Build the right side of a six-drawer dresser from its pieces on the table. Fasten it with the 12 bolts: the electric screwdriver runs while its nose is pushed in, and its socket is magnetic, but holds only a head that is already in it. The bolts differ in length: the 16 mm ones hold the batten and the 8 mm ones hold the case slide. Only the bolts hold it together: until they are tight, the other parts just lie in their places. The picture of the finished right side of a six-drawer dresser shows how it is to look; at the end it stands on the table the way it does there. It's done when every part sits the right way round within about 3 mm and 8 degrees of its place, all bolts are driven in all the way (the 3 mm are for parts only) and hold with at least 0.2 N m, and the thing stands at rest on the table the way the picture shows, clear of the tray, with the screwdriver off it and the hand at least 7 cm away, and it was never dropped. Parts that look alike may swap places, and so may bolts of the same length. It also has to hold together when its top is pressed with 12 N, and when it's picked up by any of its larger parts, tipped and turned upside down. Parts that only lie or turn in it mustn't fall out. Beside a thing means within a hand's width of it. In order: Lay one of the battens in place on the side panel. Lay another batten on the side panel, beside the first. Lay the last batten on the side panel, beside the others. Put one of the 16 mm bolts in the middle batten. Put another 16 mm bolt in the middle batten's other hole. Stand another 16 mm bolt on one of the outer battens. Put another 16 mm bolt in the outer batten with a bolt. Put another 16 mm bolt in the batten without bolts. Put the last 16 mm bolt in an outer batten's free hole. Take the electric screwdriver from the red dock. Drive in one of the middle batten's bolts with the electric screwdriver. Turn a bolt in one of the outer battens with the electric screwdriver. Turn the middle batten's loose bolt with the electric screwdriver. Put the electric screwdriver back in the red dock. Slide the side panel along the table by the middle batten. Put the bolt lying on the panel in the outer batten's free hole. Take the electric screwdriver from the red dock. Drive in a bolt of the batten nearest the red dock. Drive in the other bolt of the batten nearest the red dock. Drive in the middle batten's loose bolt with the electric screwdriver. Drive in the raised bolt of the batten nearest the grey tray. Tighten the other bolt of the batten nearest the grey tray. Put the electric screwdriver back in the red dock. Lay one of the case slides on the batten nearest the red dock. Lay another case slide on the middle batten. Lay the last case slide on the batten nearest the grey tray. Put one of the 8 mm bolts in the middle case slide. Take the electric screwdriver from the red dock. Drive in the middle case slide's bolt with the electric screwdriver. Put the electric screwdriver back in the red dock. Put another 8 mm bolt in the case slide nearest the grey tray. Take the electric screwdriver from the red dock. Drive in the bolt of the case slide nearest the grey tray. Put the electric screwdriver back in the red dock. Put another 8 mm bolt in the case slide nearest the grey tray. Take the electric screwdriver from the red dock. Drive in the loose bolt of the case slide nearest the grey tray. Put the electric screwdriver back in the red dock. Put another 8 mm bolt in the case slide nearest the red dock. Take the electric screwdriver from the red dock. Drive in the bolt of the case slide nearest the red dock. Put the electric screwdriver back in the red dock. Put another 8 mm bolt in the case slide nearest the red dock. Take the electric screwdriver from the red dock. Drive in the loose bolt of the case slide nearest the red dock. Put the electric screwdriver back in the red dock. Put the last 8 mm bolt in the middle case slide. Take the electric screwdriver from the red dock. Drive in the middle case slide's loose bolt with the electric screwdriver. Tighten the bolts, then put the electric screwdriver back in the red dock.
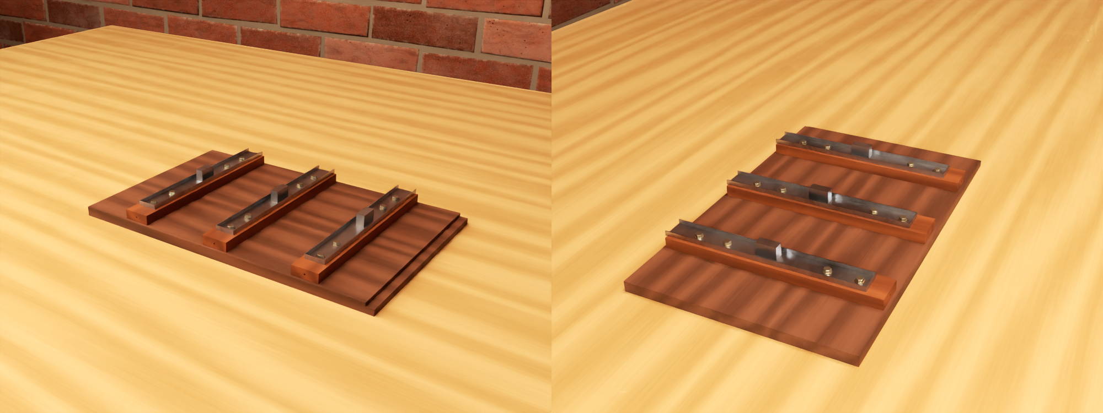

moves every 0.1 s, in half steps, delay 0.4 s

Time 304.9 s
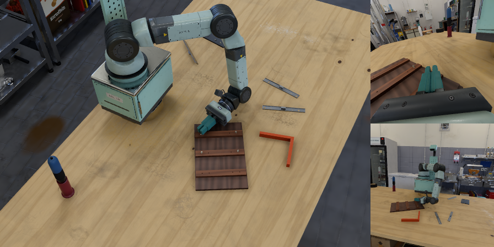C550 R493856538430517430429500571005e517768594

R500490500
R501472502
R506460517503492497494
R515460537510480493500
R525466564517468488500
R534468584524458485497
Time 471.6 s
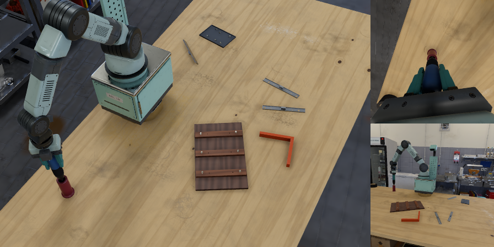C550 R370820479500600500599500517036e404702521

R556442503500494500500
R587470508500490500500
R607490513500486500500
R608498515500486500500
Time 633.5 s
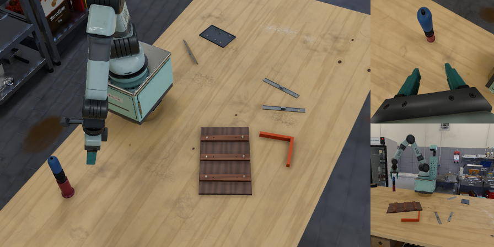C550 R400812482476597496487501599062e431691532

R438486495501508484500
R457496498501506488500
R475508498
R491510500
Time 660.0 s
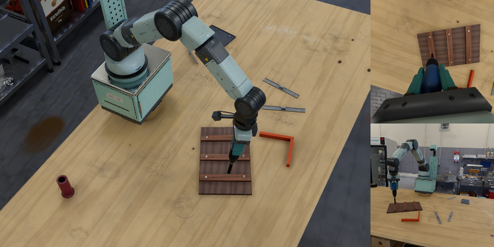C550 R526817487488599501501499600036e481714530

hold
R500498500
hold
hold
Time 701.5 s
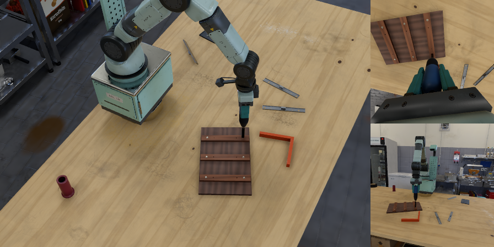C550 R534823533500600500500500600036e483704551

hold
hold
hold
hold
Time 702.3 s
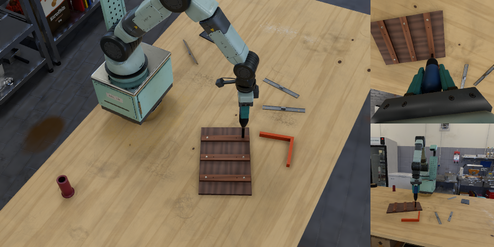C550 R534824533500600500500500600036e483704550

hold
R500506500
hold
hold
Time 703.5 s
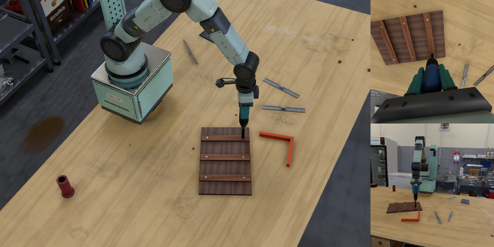C550 R534824533500600500500500600036e484704550

hold
hold
R500508500
hold
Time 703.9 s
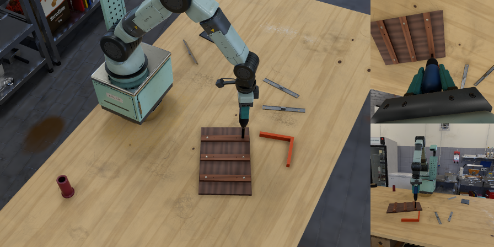C550 R534824533500600500500500600036e484704550

R500506500
hold
hold
hold
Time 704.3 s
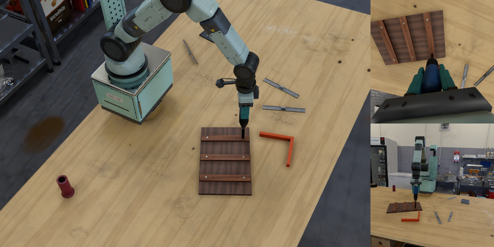C550 R534825533500600500500500600036e484704550

R500506500
hold
hold
R500508500
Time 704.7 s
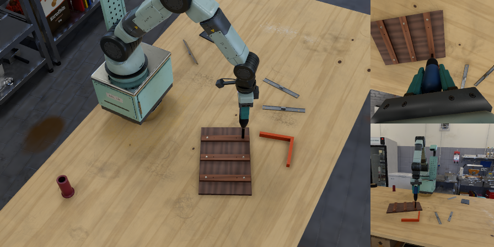C550 R534825533500600500500500600036e484704550

hold
R500506500
hold
hold
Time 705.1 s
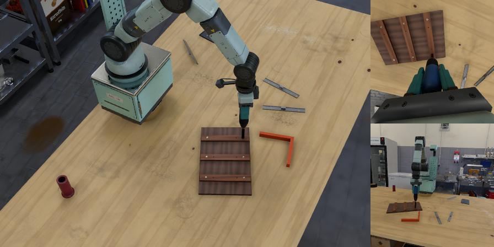C550 R534825533500600500500500600036e484704550

hold
R500506500
R500508500
hold
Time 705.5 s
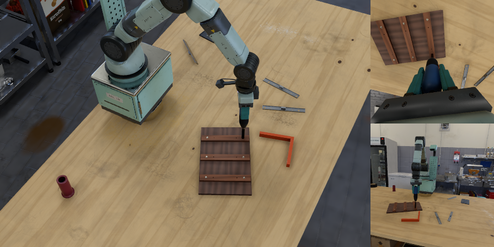C550 R535825533500600500500500600036e484705550

R500506500
hold
hold
hold
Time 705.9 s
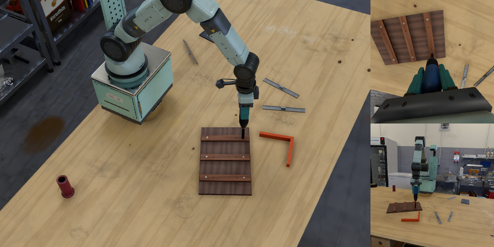C550 R535825533500600500500500600036e484705550

hold
R500508500
hold
R500506500
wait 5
Re499504487
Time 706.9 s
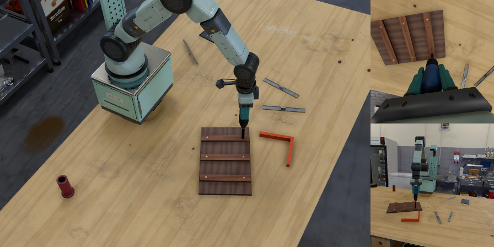C550 R535825533500600500500500600036e484705550

hold
hold
hold
hold
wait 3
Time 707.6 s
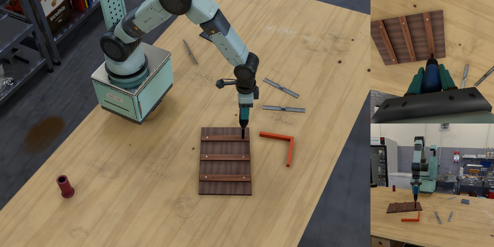C550 R535825533500600500500500600036e483705549

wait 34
R496504500498500496500
R491500500499500494500
R482500499500500485500
R472502502499500478500
R466504502498500472500
R463506501497502470500
R462508500499502470500
R462510500498500472500
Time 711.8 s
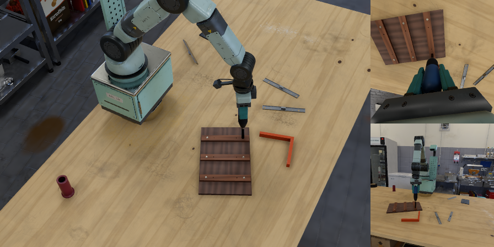C550 R533825533505600500500500600036e481703548

R469510499498500477500
R476508500499500483500
R485500500498500490500
R492492502498500496500
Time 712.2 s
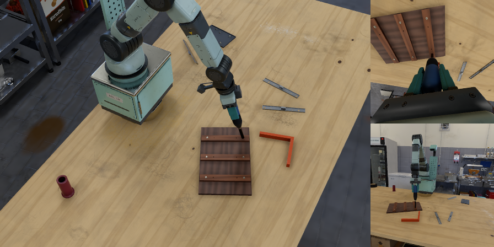C550 R525825533527596499501501600036e471698543

R498480501
R502474499499500503500
R504468498500500509500
R498464501500500515500
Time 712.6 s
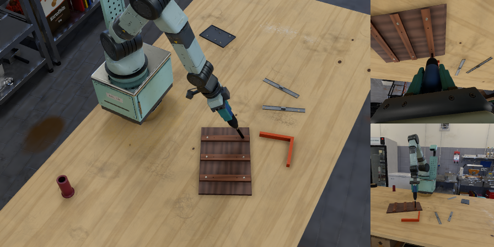C550 R520827533541591498501502600036e464698536

R470470501501500526500
R435478501502500539500
R419484502502500543500
R427490503501500541500
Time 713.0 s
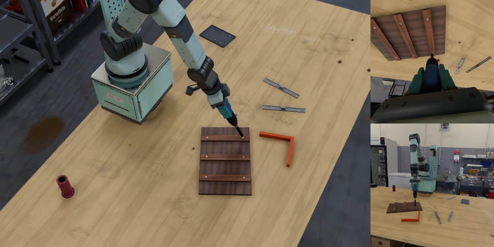C550 R520822533538593498501502600036e462695540

R448504502500502529500
R472514502500502515500
R487514501501500506500
hold
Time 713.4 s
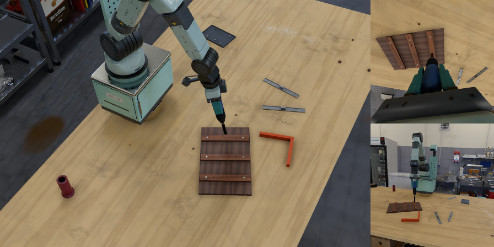C550 R510817534515599499500501600036e460690549

hold
R500498500
hold
hold
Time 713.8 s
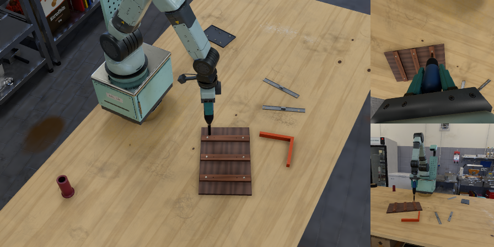C550 R502819534501600500501500600036e463691550

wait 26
R498500501
R496504500
R494508501
R494510501
R495508502
hold
hold
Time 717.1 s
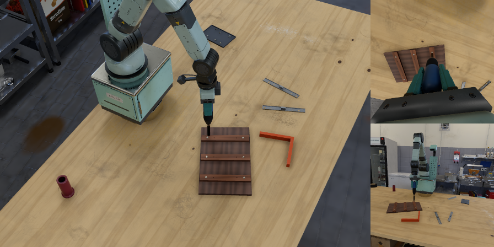C550 R502820534501600500500500600036e463691550

R500498500
hold
hold
hold
R500502500
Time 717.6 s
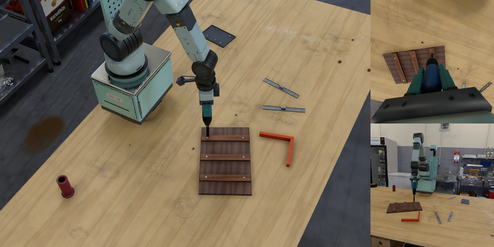C550 R501822535501600500500500600036e464692549

R500506500
R500508500
R500506500
R500506500
R500508500
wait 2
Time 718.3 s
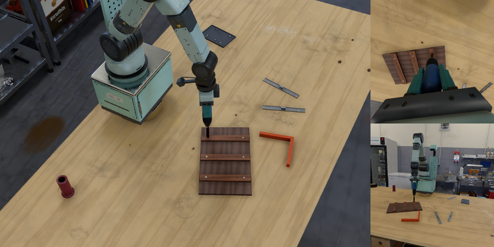C550 R501823535501600500500500600036e465693549

hold
hold
hold
R500504500
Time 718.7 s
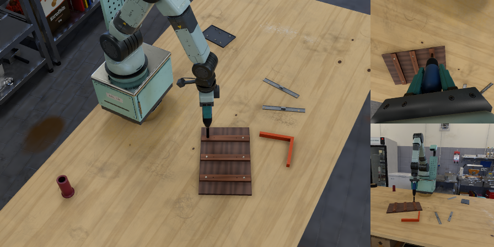C550 R501824534500600499500501600036e466693549

hold
R500506500
hold
hold
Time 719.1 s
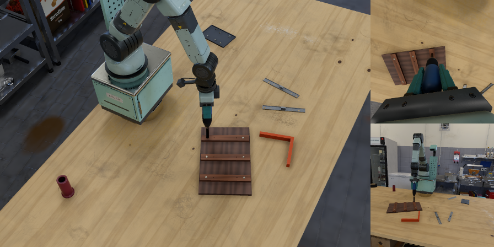C550 R501824535500600500500500600036e466693548

hold
hold
hold
hold
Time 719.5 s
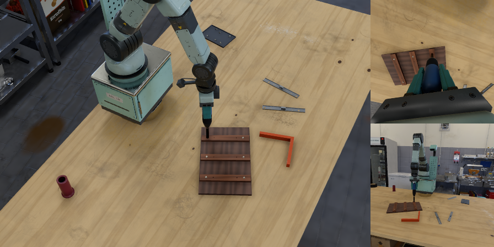C550 R501824534500600500500500600036e466693548

hold
hold
hold
R500504500
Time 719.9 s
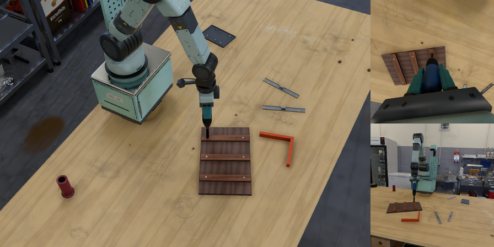C550 R501824534500600500500500600036e466693548

R500506500
hold
hold
hold
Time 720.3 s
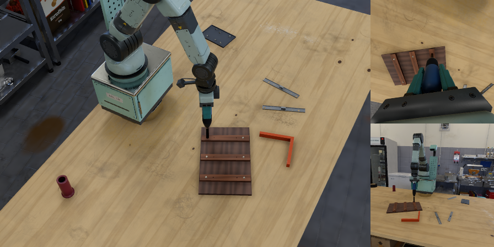C550 R501825535500600500500500600036e466693548

hold
hold
R500506500
hold
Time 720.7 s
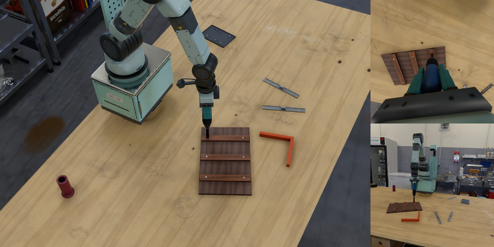C550 R501825534500600500500500600036e466693548

hold
hold
hold
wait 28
R497502497501500497500
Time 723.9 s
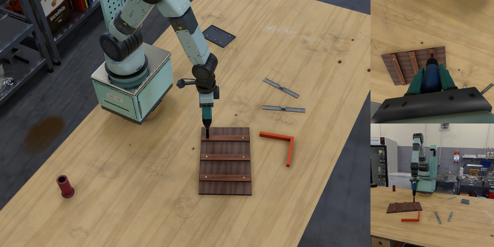C550 R501825534500600500500500600036e466693548

R493498494504500494500
R487500486511500491500
R483502477518500487500
R478504471523500483500
R476506471523500483500
R476508471523500483500
R478510471522500486500
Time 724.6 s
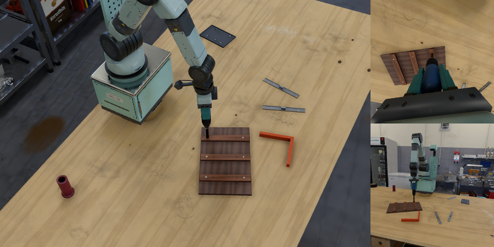C550 R499824533504600503500497600036e462693544

R479510472520500486500
R483508477515502489500
R489500485510500493500
R494490492504500498500
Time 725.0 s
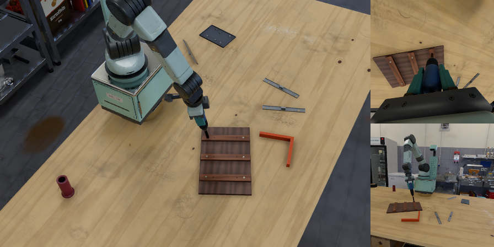C550 R495825527517596520498480598036e447697526

R500480500
R503474503498500501500
R502468504495500502500
R496464502494502505500
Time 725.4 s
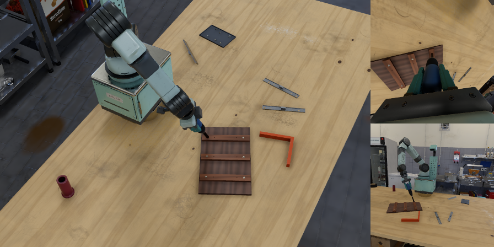C550 R491827523526591532497468595036e434704515

R474466487494506505500
R449468470494508505500
R425468455494510505500
R411468449494512505500
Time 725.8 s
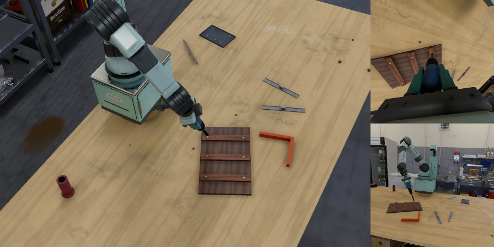C550 R492822523525592530497470595036e434700519

R403468446494514505500
R403470446494514507500
R403472447494514507500
R402474448494514507500
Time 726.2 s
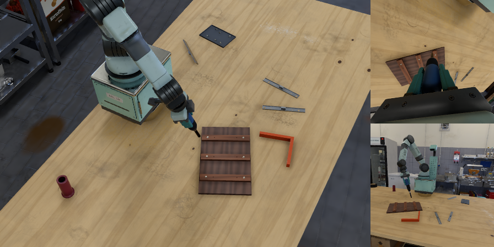C550 R482815518522594524503474597036e429693528

R401476451494514507500
R398478450494512507500
R394478452493512508500
R398478459494512507500
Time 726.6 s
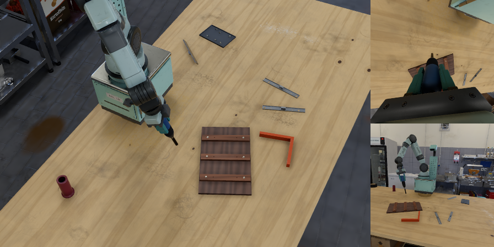C550 R462809507520596518513479597036e420689537

R393480459494514507500
R395482462494514507500
R392484461495512509500
R394484465495512509500
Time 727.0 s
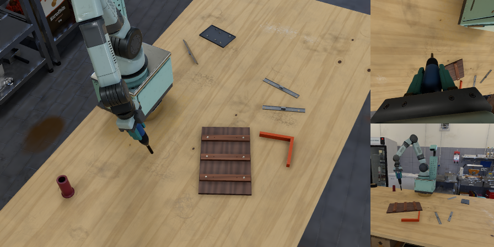C550 R441805498517598512523484596036e415687542

R395486467494512507500
R392486470494512507500
R390488471495512509500
R389488474495512509500
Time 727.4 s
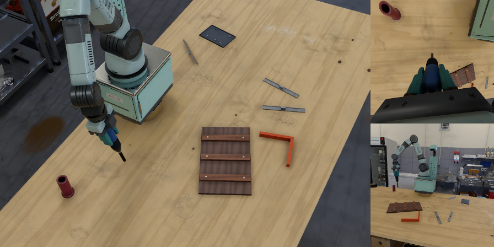C550 R419801490513599507533489594036e410687544

R398490479495512509500
R404492482496510506500
R419496486496508506500
R433502489498508505500e471514494
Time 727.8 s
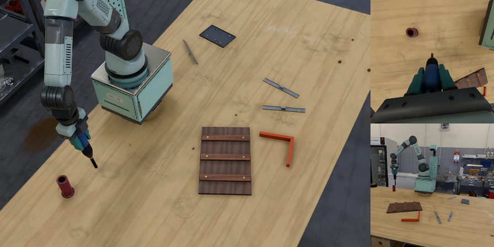C550 R396799484508600503541494591036e404688543

R459510492
R479516497499502503500
R493512499
hold
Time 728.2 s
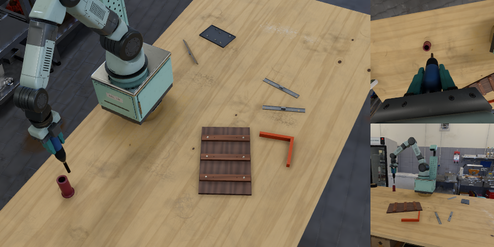C550 R376798480503600500548498588036e398691542

R500500500
hold
hold
hold
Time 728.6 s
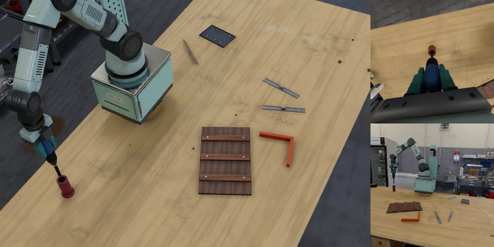C550 R370800479501600499550500587036e395693540

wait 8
R500506500
R500526500
R501546502
R500560500
R500562500
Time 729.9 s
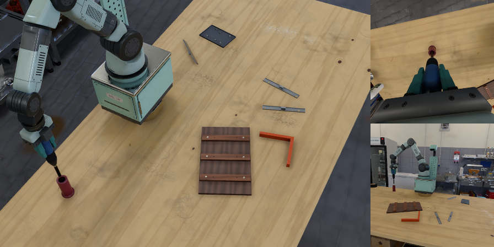C550 R370801479501600499550500587036e395693540

R500562500499500498500
R500552500
R502544499
R502534499
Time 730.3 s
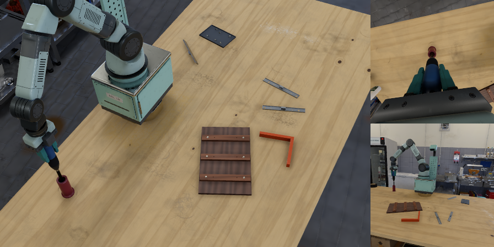C550 R370809479501600499550500587036e392696536

R500524500
R498520501
R500518500
R500514500
